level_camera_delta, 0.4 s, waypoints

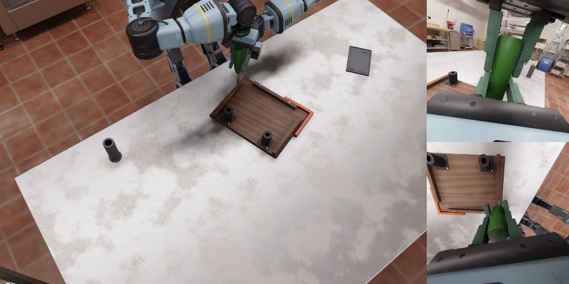R 99 981 891, 2 100 -2, -93 3 36, 33. L 94 1017 876, -37 1 -93, -93 2 37, 33. Base. Camera 1961, 1 88 48, 100 -1 0

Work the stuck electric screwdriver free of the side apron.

R501501500499501494467 L499499500500499500467 B500500500
